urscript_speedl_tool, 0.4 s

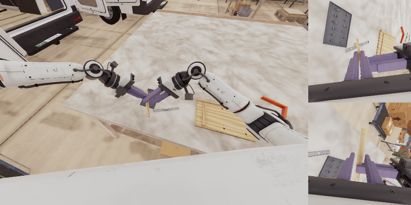R -28 426 297, -72 69 -8, -68 -73 -7, 30. L -43 427 329, 70 71 7, 70 -71 8, 6. Base. Camera 558, 0 82 57, 100 0 0

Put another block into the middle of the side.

speedl(in_tool([0.000, 0.001, -0.001, -0.01, 0.01, -0.01]), a=5) # right
rq_move(255) # right
speedl(in_tool([0.000, 0.000, 0.000, 0.00, 0.00, 0.00]), a=5) # left
rq_move(255) # left
set_base([0.000, 0.000, 0.000])
